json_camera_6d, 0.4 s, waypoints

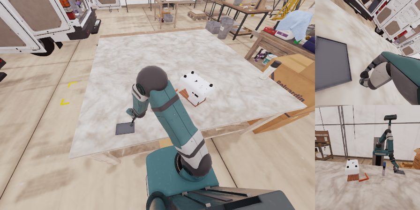R -201 98 863, 3 51 86, -76 -54 35, 11, tips 16 28 124, 16 65 125, 7 44 66. Base. Camera 800, 0 -59 -80
{"arm": {"position": [-0.201, 0.098, 0.863], "rotation": [-0.644, 0.667, -0.375, -0.765, -0.541, 0.349], "gripper": 0.011, "thumb": [0.016, 0.028, 0.124], "index": [0.016, 0.065, 0.125], "middle": [0.007, 0.044, 0.066]}, "base": [0.000, 0.000, 0.000]}

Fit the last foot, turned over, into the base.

{"arm": {"position": [-0.203, 0.093, 0.868], "rotation": [-0.344, 0.910, -0.232, -0.933, -0.305, 0.191], "gripper": 0.000, "thumb": [0.015, 0.033, 0.123], "index": [0.016, 0.060, 0.124], "middle": [0.007, 0.044, 0.067]}, "base": [0.000, 0.000, 0.000]}
